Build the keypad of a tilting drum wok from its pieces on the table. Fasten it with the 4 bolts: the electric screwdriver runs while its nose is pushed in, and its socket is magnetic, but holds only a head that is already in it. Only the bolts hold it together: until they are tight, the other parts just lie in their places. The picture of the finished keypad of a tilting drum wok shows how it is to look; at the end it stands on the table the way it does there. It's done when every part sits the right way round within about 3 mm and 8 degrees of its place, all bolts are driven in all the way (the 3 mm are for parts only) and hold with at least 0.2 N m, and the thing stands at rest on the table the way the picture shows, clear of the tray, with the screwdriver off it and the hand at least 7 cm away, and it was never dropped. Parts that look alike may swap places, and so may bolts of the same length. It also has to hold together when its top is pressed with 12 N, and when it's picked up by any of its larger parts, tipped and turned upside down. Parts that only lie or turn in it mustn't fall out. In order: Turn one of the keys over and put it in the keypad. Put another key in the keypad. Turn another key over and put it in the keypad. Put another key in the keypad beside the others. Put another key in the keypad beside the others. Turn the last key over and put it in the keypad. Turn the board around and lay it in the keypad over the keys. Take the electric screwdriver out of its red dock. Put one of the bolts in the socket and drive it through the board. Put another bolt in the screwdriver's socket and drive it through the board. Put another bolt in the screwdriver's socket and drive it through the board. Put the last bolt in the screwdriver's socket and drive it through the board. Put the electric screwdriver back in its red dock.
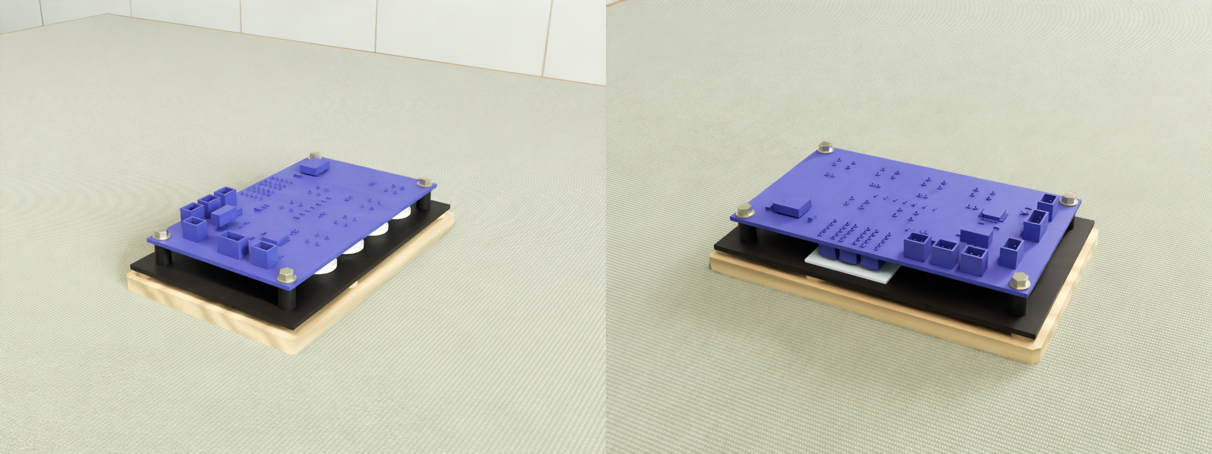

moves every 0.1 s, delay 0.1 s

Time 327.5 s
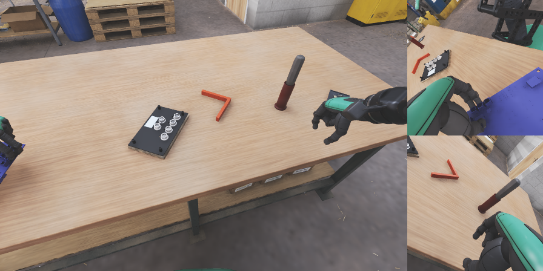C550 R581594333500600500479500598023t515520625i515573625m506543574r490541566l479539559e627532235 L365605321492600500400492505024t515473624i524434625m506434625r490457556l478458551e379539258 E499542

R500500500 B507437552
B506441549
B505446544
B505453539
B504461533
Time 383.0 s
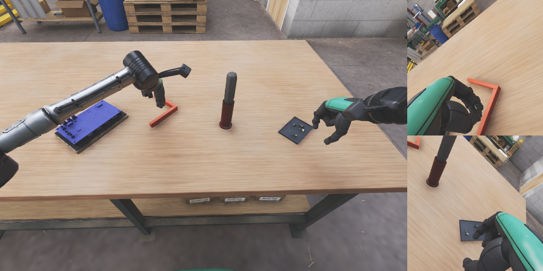C550 R581595334500600500481500598023t515520625i515573625m506543574r490541566l479539559e628533238 L465606376500600500518500402000t516456622i523447624m506448624r490457556l478458551e413559286 E499542

B500466499
B500475500
B500484500
hold
hold
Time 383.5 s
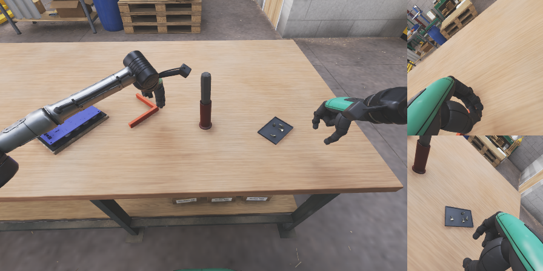C550 R582595335500600500480500598023t515520625i515573625m506543574r490541566l479539559e629533238 L466606376500600500519500402000t516456622i523447624m506448624r490457556l478458551e414559286 E499542

hold
hold
hold
hold
hold
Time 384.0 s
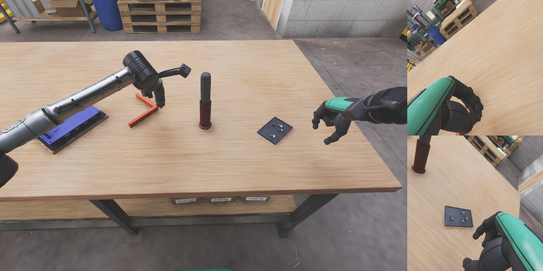C550 R582595334500600500480500598023t515520625i515573625m506543574r490541566l479539559e630533238 L466606376501600500519500402000t516456622i523447624m506448624r490457556l478458551e414559286 E499542

hold
hold
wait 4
Lt500496499
Lt503497499i500502499
Lt522487495i501493497m500499498r499500503l500501501
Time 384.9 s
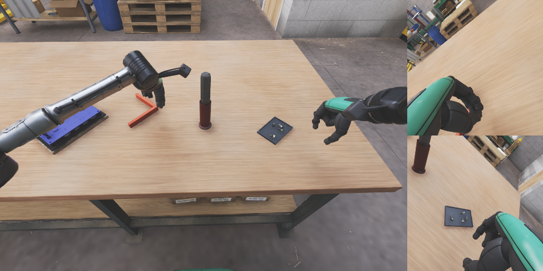C550 R582595334500600500480500598023t515520625i515573625m506543574r490541566l479539559e630533238 L465606376501600500519500402000t515456622i523447624m506448624r490457556l478458551e414559286 E499542

Lt540476485i501482490m500486496r499500518l500501508
Lt546464472i501479485m500474492r498488536l497497523
Lt529457461i500482485m499472490r497469544l493483534
Lt513471469i499489492m498483494l492475529
Lt503485484m499494496r499479513l493479517
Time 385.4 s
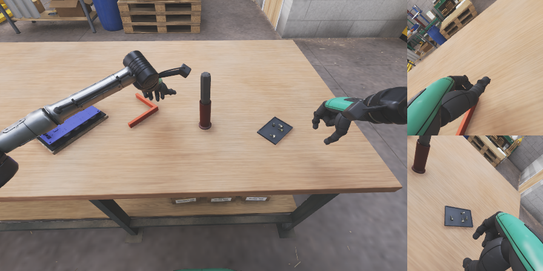C550 R582595334500600500480500598023t515520625i515573625m506543574r490541566l479539559e630533238 L465606376501600500519500402000t568415590i524424608m506422614r487440598l476451580e414559286 E499542

Lt497494495i499497498m499496498r500490504l495490506
Lr500493502l497494503
Ll498496501
hold
hold
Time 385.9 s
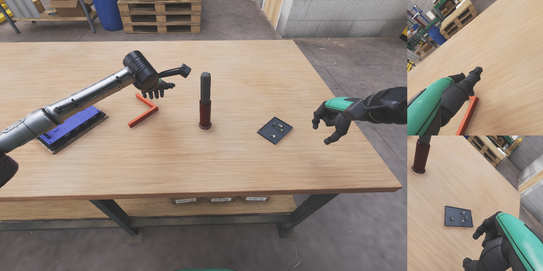C550 R582595334500600500480500598023t515520625i515573625m506543574r490541566l479539559e630533238 L465606376501600500519500402000t565405580i523419605m505416611r487422606l468432591e414559286 E499542

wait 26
L502497500500500499500
L505494501501500498500
L510488503502500495500
L513484505503500491500
L515482505504500487500
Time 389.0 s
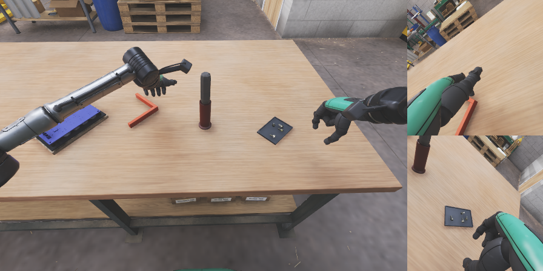C550 R582595334500600500480500598023t515520625i515573625m506543574r490541566l479539559e630533238 L469603377506600502519501402000t565405580i523419605m504416611r487421606l468432591e414559286 E499542

L514483504504500484500
L513485504505500483500
L512487504506500482500
L511488503506500481500
L510488503505500480500
